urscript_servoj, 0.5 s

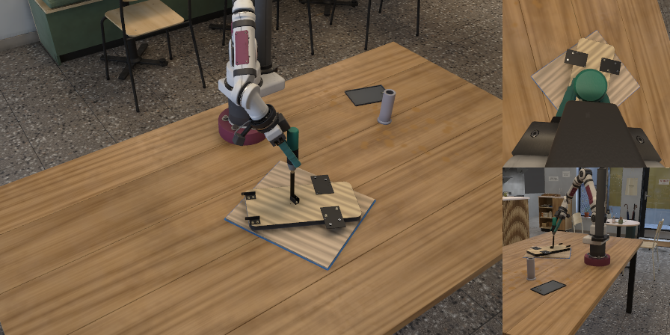R joints 32 24 111 20 65 -145, 367 -83 170, 22 46 -86, 94 -34 6, 30. Camera 1183 -754 1045, -63 42 -65, 55 83 0
servoj([0.5562, 0.4114, 1.9341, 0.3523, 1.1398, -2.5371])
rq_move(161)

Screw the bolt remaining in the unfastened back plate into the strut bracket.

servoj([0.5256, 0.4495, 1.8595, 0.2784, 1.1896, -2.4432])
rq_move(255)
